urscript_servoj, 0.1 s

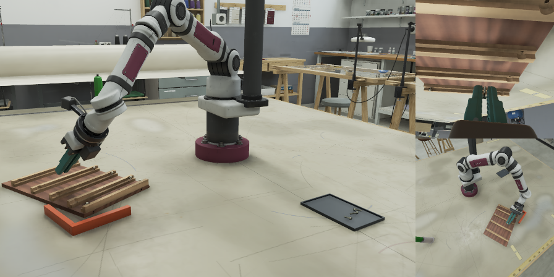R joints -33 58 80 -74 71 -69, 487 108 64, 35 -62 -70, 88 48 1, 6. Camera 574 1058 379, -43 -87 -26, -90 44 0
servoj([-0.5693, 1.0127, 1.4007, -1.2956, 1.2381, -1.1986])
rq_move(236)

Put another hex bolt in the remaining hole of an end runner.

servoj([-0.5130, 1.1069, 1.2844, -1.4359, 1.2787, -1.2247])
rq_move(255)
